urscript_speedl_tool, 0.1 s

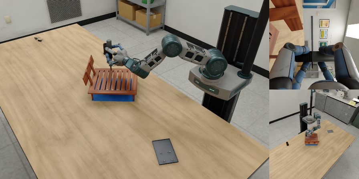R -158 756 1399, -66 -1 75, 54 -71 46, 42, tips 0 -31 156, 32 0 156, 0 30 155, -30 0 156. Base. Camera 1746, 0 61 79, 100 0 0

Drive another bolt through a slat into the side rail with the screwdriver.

speedl(in_tool([-0.004, -0.004, 0.000, 0.00, 0.00, 0.00]), a=5)
rq_move(213)
set_thumb([0.000, 0.000, 0.000])
set_index([0.000, 0.000, 0.000])
set_middle([0.000, 0.000, 0.000])
set_ring([0.000, 0.000, 0.000])
set_base([0.000, 0.000, 0.00])
